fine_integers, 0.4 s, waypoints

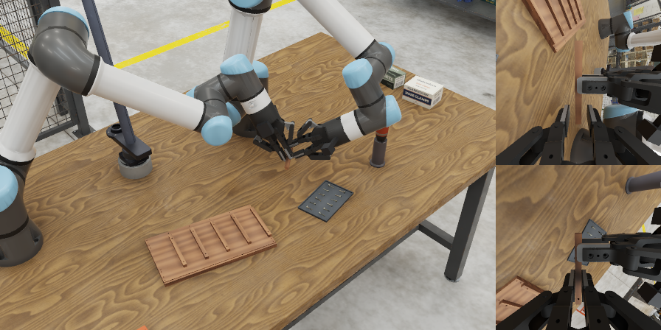R 388 263 152, 47 21 -86, 62 62 49, 8. L 385 315 137, -61 -62 -48, -45 -22 86, 26. Camera 1312 -627 1140, -60 49 -63, 65 76 -2
38753,26313,15229,11034,24974,5592,847,38536,31493,13701,18660,-9535,-3712,2623

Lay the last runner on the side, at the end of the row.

38753,26315,15233,11036,24975,5593,0,38974,32140,14296,18658,-9532,-3707,2612
